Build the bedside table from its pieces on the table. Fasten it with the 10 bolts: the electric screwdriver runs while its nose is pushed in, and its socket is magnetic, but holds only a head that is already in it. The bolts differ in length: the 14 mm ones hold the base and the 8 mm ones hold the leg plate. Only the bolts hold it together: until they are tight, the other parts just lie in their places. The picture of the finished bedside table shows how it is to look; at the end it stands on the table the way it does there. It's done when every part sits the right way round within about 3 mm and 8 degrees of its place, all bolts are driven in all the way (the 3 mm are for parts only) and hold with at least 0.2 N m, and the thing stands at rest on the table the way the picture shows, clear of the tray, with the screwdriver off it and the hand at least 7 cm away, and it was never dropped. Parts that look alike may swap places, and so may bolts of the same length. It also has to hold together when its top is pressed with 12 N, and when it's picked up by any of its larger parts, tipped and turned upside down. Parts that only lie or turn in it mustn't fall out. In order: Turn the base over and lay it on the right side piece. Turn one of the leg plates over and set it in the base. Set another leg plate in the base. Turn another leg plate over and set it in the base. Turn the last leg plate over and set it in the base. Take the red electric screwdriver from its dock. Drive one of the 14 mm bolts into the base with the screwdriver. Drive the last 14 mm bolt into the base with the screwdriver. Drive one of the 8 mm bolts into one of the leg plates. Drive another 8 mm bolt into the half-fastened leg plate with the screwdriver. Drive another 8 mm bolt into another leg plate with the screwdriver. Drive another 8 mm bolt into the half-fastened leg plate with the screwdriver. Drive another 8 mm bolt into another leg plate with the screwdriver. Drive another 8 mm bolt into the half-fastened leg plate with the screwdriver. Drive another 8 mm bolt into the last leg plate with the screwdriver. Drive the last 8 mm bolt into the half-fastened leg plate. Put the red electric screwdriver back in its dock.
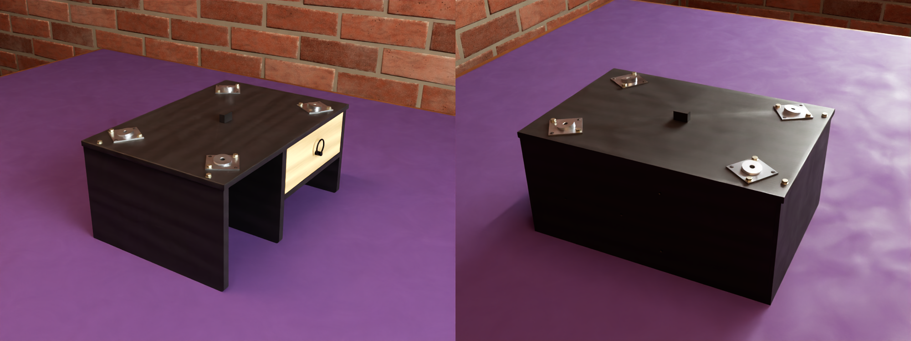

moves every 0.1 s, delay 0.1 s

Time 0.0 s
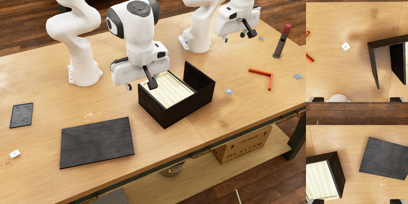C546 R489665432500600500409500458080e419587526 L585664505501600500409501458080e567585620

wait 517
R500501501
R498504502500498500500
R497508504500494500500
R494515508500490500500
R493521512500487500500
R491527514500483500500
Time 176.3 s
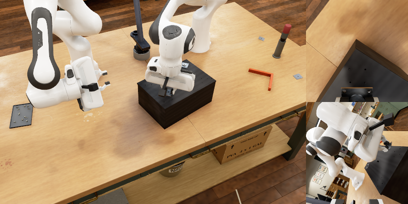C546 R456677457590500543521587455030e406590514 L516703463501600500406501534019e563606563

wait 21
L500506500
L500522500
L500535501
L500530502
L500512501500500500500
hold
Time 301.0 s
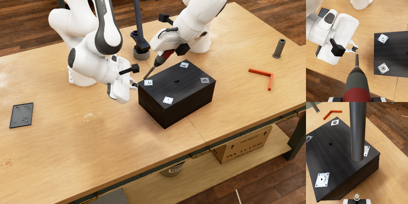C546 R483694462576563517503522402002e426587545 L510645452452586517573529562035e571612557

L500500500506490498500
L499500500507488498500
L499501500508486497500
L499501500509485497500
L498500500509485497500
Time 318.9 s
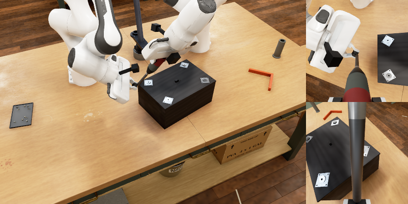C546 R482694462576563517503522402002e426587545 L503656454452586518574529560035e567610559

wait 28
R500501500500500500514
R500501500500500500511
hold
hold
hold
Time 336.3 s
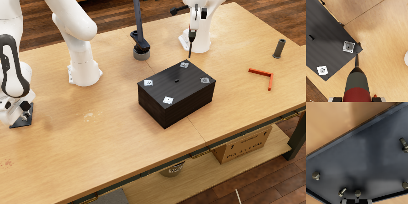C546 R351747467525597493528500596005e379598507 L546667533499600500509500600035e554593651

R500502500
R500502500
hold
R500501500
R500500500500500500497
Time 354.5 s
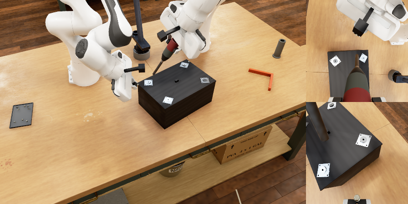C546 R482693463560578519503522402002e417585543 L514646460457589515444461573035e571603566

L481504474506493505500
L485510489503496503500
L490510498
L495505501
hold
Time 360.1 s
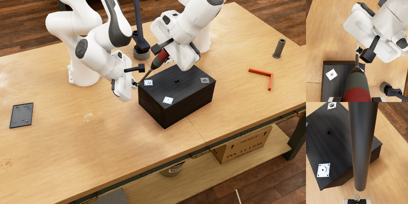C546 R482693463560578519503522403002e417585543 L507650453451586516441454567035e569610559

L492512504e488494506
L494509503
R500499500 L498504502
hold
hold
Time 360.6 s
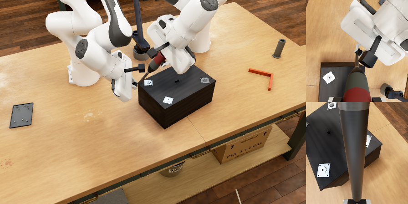C546 R482693463560578519503522403002e417585543 L504654455451586516441454567035e566608561

hold
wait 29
L499501500
L498502500499501500500
L498502500496507502500
L499500500492514503500
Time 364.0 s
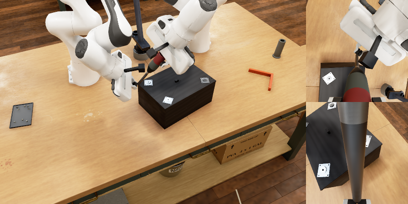C546 R482693463560578519503522403002e417585543 L504655455452586516444455570035e566609560

L500500500488522505500
L500500501484528506500
R500500500500500500490 L500501501482531507500
L500500500482532507500
L500499500482532507500
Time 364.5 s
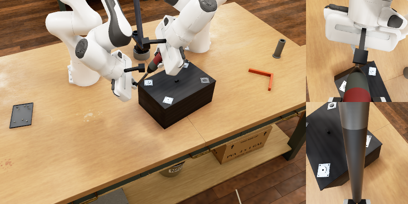C546 R482693463560578519503522402000e417585543 L504655455451586516486473595035e568609560

L500499500482532507500
L500499500482532507500
L500499500483531507500e501502498
L500499500484530507500
L500499500484528506500
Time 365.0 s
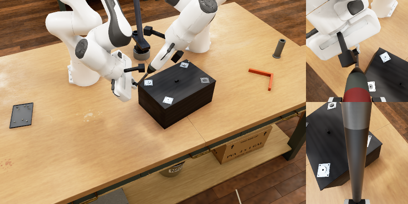C546 R482693463560578519503522403001e417585543 L504655455451585518544506590035e569610559

L500499499486525506500
L500500500488521505500
L499500500491515504500
L499500500494509502500
L499500500497504501500
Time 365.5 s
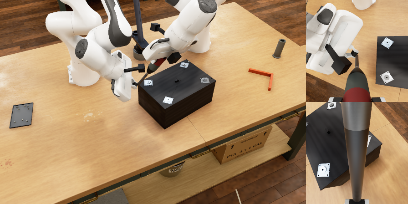C546 R482693463560578519503522403000e417585543 L504655455452585518573528563035e570611558

L500500500499501501500
hold
hold
hold
hold
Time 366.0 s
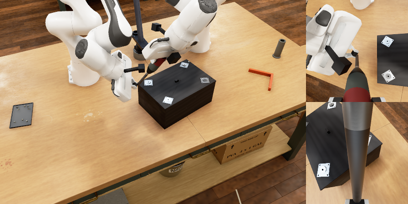C546 R482694463560578520503522403000e417585543 L504655455451585518574529561035e571611558

hold
hold
hold
hold
hold
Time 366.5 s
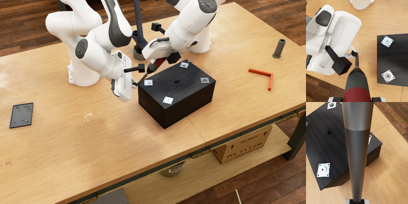C546 R482694463560578519503522403000e417585543 L504655455451585519574529561035e571611558

hold
hold
hold
hold
hold
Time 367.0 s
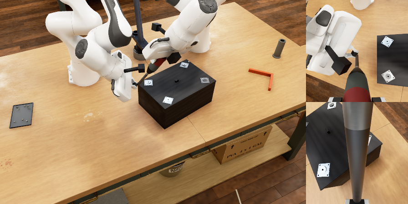C546 R482694463560578519503522403000e417585543 L504655455451585518574529561035e571611558

hold
hold
hold
hold
hold
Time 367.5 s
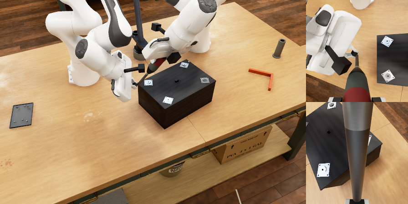C546 R482694463560578519503522403000e417585543 L504655455452586518574529561035e571611558

hold
hold
hold
hold
hold
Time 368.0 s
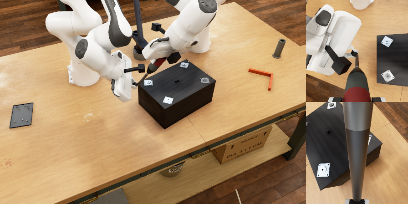C546 R482694463560578519503522403000e417585543 L504655455452585519574529561035e571611558

hold
hold
hold
hold
hold
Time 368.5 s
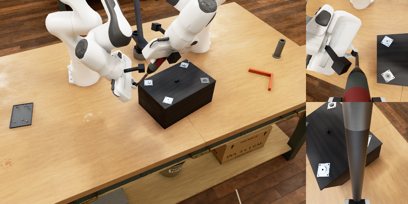C546 R482694463560578519503522403000e417585543 L504655455452586518574529561035e571611558

hold
hold
hold
hold
hold
hold
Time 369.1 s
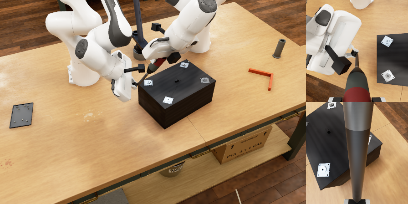C546 R482694463560578519503522403001e417585543 L504655455452586518574529561035e571611558

R501499499500500499504
R501499499500500500490
hold
hold
hold
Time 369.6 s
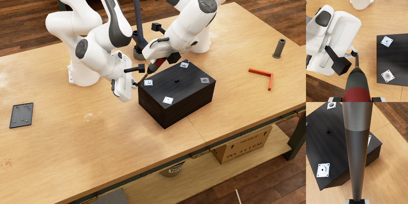C546 R482694462560578519503522403000e417585543 L504655455452585519574529561035e571611558

hold
hold
hold
R500499500500500499504
hold
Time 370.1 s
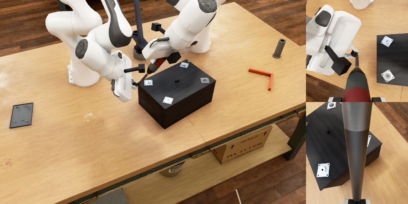C546 R482694462560578519503522403001e417585543 L504655455452586518574529561035e571611558

R500499500500500500490
hold
hold
hold
hold
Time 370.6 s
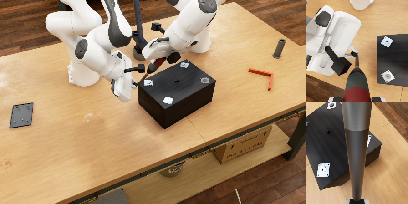C546 R482694462560578519503522403000e417585543 L504655455452585519574529561035e571611558

hold
hold
hold
hold
hold
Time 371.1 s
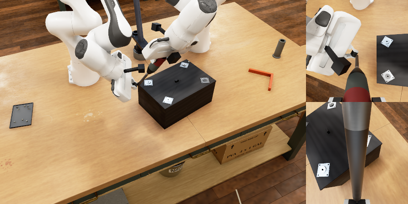C546 R482694462560578519503522403001e417585543 L504655455452585519574529561035e571611558

R501499500500500500504
hold
hold
hold
hold
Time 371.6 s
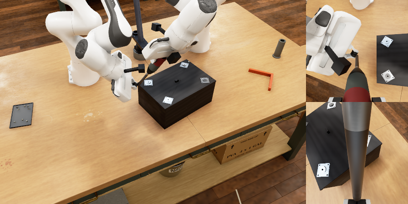C546 R482694462560578519503522403002e417585543 L504655455452586519574529561035e571611558

hold
hold
hold
hold
hold
hold
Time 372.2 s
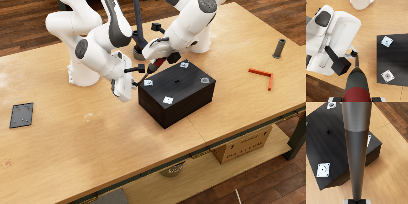C546 R482694462560578519503522403002e417585543 L504655455452586519574529561035e571611558

hold
hold
hold
hold
hold
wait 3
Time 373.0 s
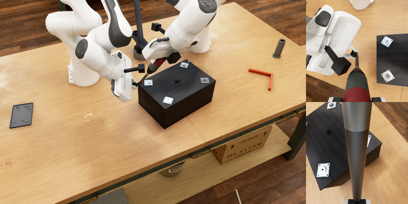C546 R482694462560578519503522403002e417585543 L504655455452586519574529561035e571611558

hold
hold
hold
hold
hold
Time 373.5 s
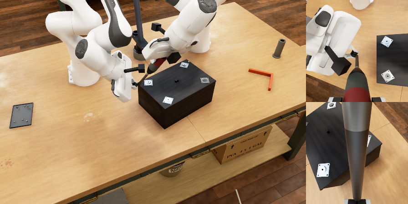C546 R482694462560578519503522403002e417585543 L504655455452586519574529561035e571611558

hold
hold
hold
hold
hold
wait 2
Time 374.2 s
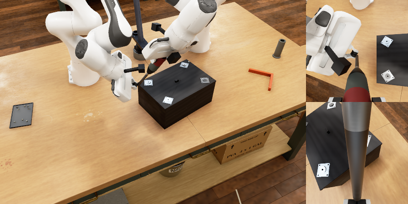C546 R482694462560578519503522403002e417585543 L504655455452586519574529561035e571611558

hold
hold
hold
hold
hold
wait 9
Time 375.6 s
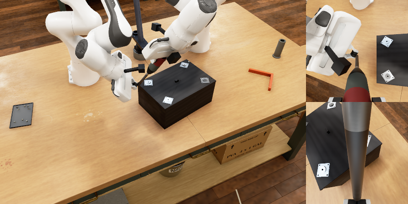C546 R482694462560578519503522403002e417585543 L504655455452586519574529561035e571611558

hold
hold
hold
hold
hold
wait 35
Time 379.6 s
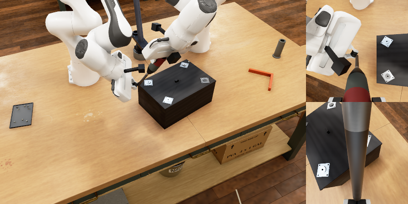C546 R482694462560578519503522403002e417585543 L504655455452586519574529561035e571611558

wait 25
R501499500500500499514
R501499500500500499512
hold
hold
R499500500
R497499500
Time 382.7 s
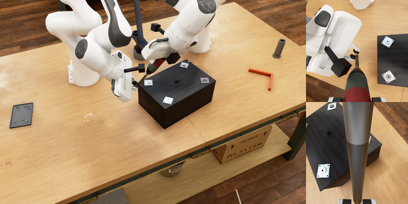C546 R482693462561577519503522403014e417585543 L503656455451585518574529561035e571611558

R494497499
R486494497500500501500 L500499500500501500500
R477494495501502503500e501501511 L501498500
R466500493502504505500 L503497500500500500500
R458507493503506508500 L507495501500499499500
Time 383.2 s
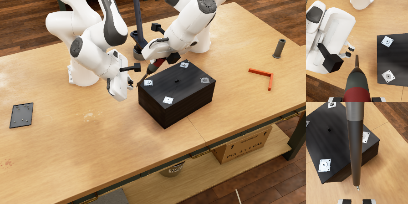C546 R475691461559579519501523403014e417585547 L504655455452585519575529560035e571611558

R452513490504508509500 L515496507501496497500
R452515488504508510495 L524498514502493494500
R451517486504509510500 L533500521502490492500
R452516483503509510500 L537502526503488490500
R451516482502508510500 L539503528503486489500
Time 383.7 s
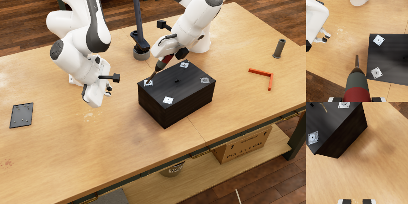C546 R450698455548586516483528406007e415585542 L515655462457589515569521569035e574600570

R450517483502508510500 L539504528503486489500
R450517485502508509500 L539504528502486489500
R450517488502508509500 L539504528502486489500
R450516491501508509500 L539503529501486489500
R449515494501508509500 L540503528501486489500
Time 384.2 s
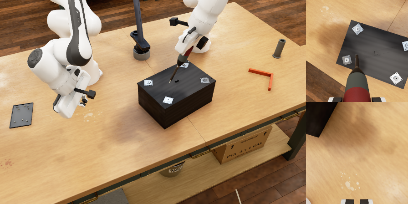C546 R424707447537592514465528411007e411585532 L535658476472595510551507586035e571589590

R449515497501508508500 L541502528501486489500
R448515499501508508500 L539502528500486490500
R448514502501508508500 L539502528499485490500
R448514504500508508500 L538504528499485490500
R449514507500508508500 L538505526499485490500
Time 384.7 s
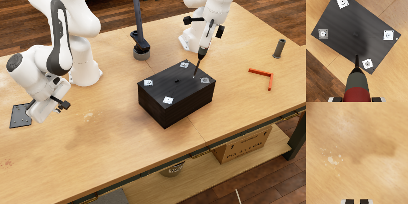C546 R398714447526596512449524417007e405586526 L556660491488599503526500596035e564585609

R450515509500508509500 L535507523499487492500
R450514511500508509500 L526511517499491494500
R450514514500509508500 L515515511500495496500
R451514517499509508500 L505512505500498498500
R453515520499509509500 L501507501
